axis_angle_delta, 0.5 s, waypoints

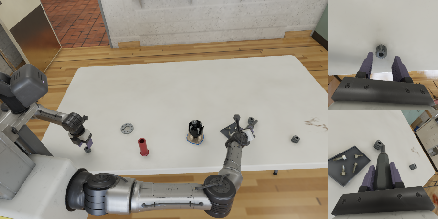R 534 -776 88, 79 -45 -42, -9 -76 65, 32. L 352 63 70, 0 0 -100, -7 -100 0, 47. Base. Camera -167 -517 940, 68 17 -72, 18 -98 -6

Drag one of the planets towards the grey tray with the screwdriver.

right position: 4.7 7.7 0.2; rotation: 0.05 -0.07 1.00 5.5; gripper: 1.0
left position: 0.1 0.0 0.0; rotation: 0.10 -0.99 -0.09 0.1
